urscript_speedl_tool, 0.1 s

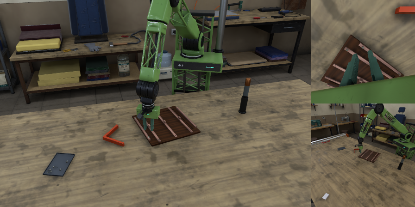R -42 807 1116, 0 100 -1, -97 0 23, 26. Base. Camera 874, 0 50 87, 100 1 0

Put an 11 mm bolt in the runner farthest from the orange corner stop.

speedl(in_tool([0.000, 0.000, 0.000, 0.00, 0.00, 0.00]), a=5)
rq_move(191)
set_base([0.011, -0.023, 0.01])
